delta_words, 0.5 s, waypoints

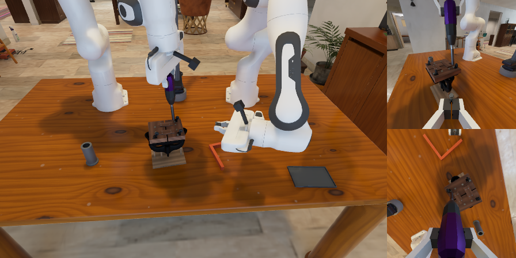R -78 343 679, 6 100 4, -33 5 -94, 32. L 93 486 618, -93 9 35, 36 1 93, 2. Camera 669, 1 63 78, 100 -1 0

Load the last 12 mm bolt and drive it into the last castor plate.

R right 48 up 63 near 20 tipnear 1 tipleft 1 close 9 L right 0 close 1
